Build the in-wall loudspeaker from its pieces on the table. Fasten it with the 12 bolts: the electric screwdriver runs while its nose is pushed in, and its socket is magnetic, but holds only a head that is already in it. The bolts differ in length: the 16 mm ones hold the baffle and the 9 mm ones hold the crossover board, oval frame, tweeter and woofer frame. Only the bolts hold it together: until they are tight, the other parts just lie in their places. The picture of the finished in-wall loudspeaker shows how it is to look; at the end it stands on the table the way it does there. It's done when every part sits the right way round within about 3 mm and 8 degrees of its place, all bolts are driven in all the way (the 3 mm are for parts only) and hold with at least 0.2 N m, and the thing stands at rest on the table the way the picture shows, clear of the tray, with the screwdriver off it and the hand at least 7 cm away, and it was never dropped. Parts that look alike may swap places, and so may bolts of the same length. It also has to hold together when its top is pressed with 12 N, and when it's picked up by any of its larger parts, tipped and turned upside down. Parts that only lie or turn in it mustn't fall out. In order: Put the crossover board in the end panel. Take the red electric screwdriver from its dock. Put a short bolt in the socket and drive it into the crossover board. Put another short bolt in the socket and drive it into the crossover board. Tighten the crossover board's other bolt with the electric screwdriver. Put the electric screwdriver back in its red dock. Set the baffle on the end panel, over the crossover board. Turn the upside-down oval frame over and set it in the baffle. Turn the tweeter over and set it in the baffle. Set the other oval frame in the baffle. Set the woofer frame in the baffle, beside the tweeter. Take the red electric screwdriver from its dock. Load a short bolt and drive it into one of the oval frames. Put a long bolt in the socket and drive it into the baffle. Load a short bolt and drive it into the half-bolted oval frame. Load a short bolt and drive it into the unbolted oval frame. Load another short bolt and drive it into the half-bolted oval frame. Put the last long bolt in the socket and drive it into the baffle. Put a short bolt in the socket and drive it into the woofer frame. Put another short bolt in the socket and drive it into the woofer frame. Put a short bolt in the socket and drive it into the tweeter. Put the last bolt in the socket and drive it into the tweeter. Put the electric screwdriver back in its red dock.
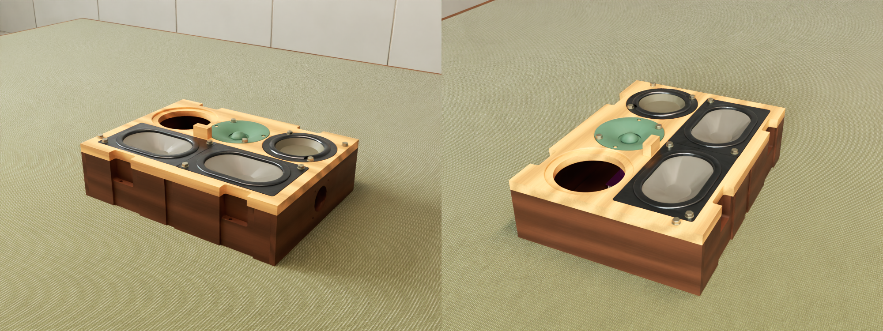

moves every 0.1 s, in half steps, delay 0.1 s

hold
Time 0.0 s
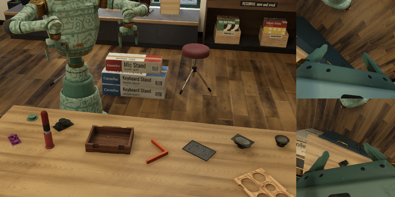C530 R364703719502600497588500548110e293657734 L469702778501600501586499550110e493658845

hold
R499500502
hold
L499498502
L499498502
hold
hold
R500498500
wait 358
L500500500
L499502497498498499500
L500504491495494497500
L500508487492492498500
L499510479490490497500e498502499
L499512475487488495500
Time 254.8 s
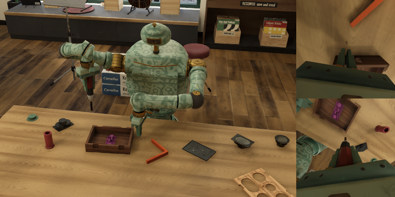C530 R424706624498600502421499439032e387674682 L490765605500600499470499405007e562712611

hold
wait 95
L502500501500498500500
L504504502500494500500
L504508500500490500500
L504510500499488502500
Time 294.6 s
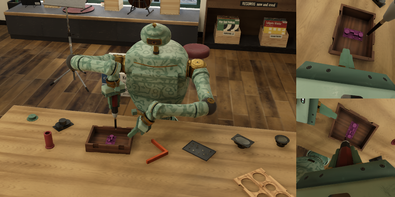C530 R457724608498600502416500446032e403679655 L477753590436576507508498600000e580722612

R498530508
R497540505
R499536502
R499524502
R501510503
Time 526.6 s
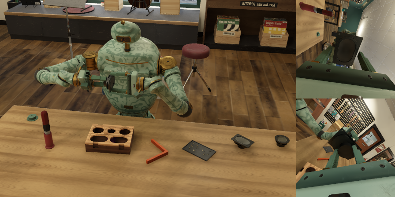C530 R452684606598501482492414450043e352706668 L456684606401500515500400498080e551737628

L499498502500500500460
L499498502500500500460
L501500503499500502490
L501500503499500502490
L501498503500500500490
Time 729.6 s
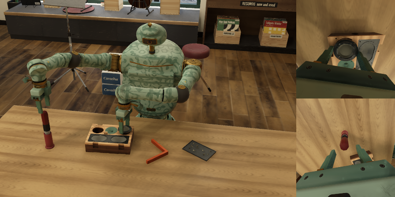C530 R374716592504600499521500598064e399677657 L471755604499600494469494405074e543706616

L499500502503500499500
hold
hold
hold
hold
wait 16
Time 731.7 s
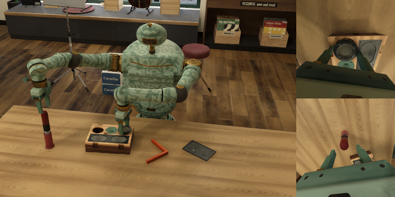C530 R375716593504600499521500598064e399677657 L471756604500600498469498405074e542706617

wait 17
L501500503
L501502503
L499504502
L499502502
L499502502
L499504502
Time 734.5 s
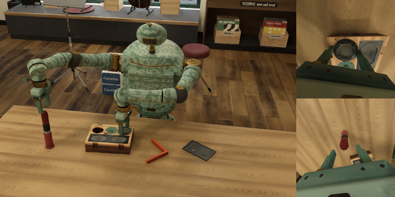C530 R375716593504600499521500598064e399677657 L471757604500600498469498405074e542707617

hold
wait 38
L500498500500500500514
L500498500500500500506
hold
hold
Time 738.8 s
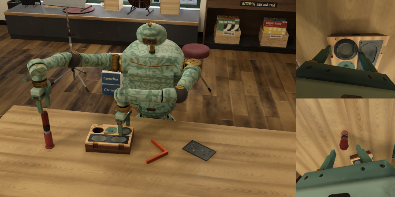C530 R375716593504600499522500598064e399677657 L471757604500600498469498405080e542707617

hold
hold
L501490503
L501470503
L501452503
L501446503
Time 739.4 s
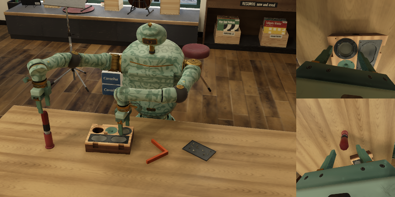C530 R375716593504600499521500598064e399677657 L471754604500600498469498405080e542704617

L501456503
L501476503
hold
L500498500
hold
hold
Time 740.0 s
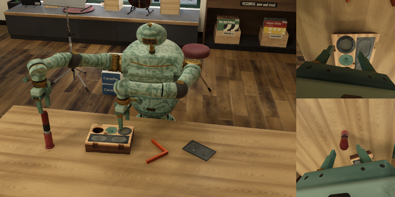C530 R375716593504600499521500598064e399677657 L471746604500600498469498405080e541700617

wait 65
R499494502
R499490502
R499482506
R500476513
R502472535
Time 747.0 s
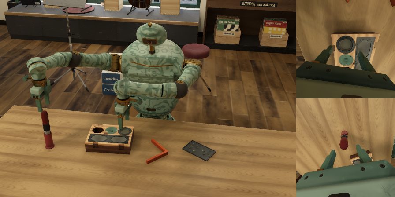C530 R374713594504600499521500598064e400675658 L471746604500600498469498405080e541700617

R507472556
R509476556
R508484542500500500500
R506492523
hold
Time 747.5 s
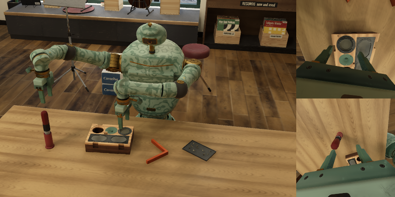C530 R376708604503600499521500598064e391671670 L471746604500600498469498405080e541700617

hold
hold
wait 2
B499497500
B497489500
B496481500
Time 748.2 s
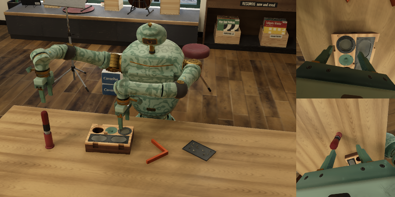C530 R376708605503600499521500598064e390671672 L471746604500600498469498405080e541700617

B496479500
B497486500
hold
hold
hold
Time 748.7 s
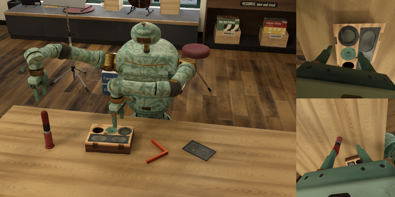C530 R368708608504600499521500598064e383671675 L463746607500600498469498405080e534700620

hold
hold
hold
hold
hold
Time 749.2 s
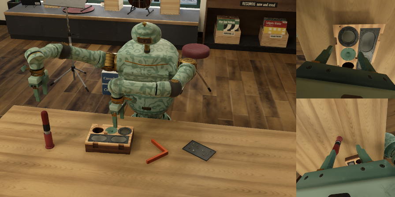C530 R369708608504600499521500598064e383671675 L464746607500600498469498405080e534700620

hold
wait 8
R502500496
R506504488
R513510471
R523518451
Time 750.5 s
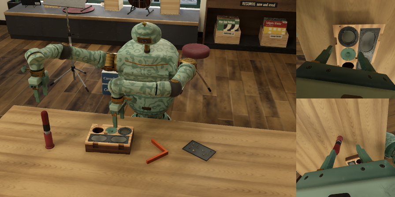C530 R370709604504600499521500598064e385672671 L464746607500600498469498405080e534700620

R526522441
R524522445
R517520457
R511516479
R505510494
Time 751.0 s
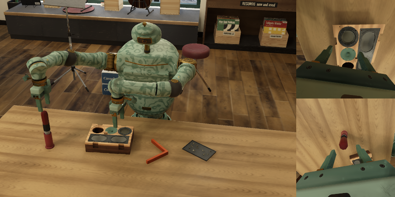C530 R375715593504600500521499598064e394675659 L464746607500600498469498405080e534700620

R500504500
R502502501
R502500501
hold
hold
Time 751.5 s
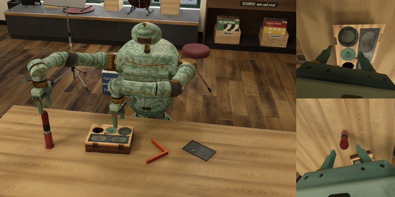C530 R375716592504600499521500598064e394676659 L464746607500600498469498405080e534700620

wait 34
R497504501500504500500
R496512500499508502500
R494530499499510502500
R492548498500510500500
R494560499
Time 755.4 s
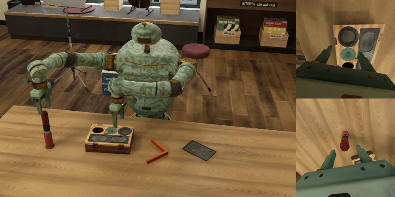C530 R374719592503600499526500597064e392678660 L464746607500600498469498405080e534700620

R497566501498502499500
R499564502
R499560502
R499546502500500500500
R502530501
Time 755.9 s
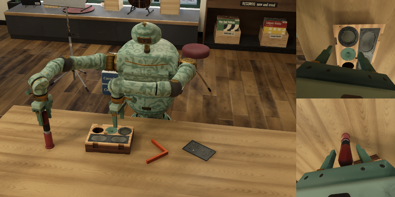C530 R373737592503600499529501596064e386687662 L464746607500600498469498405080e534700620

R502512501
hold
hold
hold
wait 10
R502500501500500500460
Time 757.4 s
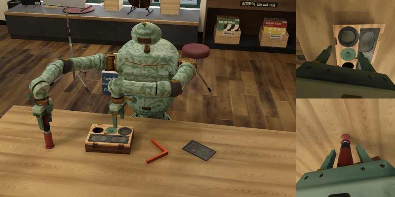C530 R373740592503600499529500596064e385688662 L464746607500600498469498405080e534700620

R502500501500500500460
R501498503500500500460
R501498503500500500490
R499490502500500500490
R500476500500500500490
R499446502
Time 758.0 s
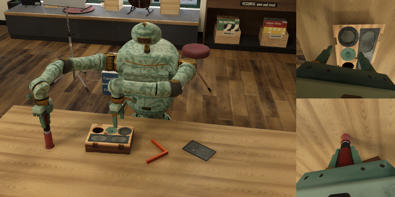C530 R373740592503600499529500596032e386688662 L464747607500600498469498405080e534700620

R501416503
R501398503
R501396503
R501410503
R501434503
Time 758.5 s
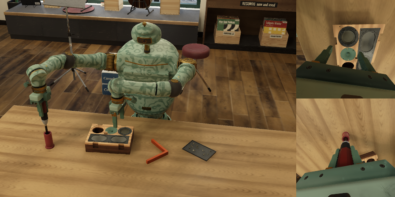C530 R373720592504600499529500596031e392679659 L464746607500600498469498405080e534700620

R502460501
R502482501
hold
hold
hold
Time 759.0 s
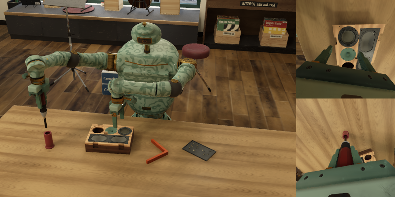C530 R373711592503600499529500596032e398675656 L464747607500600498469498405080e534700620

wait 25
B500502500
B502512500
B504526500
B506536500
B506535500
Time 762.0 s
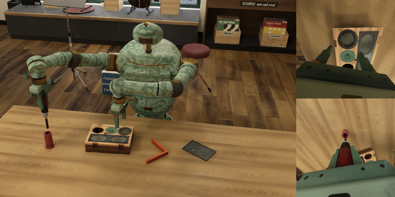C530 R377712591504600499529500596032e403675654 L468747606501600498469498405080e539700618

B504524500
hold
hold
hold
hold
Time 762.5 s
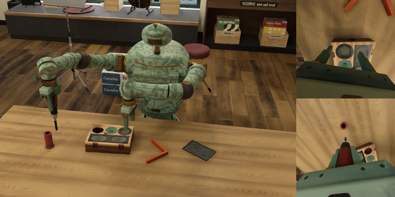C530 R387711587503600499529500596032e413675651 L478746602500600498469498405080e549700615

hold
hold
hold
hold
hold
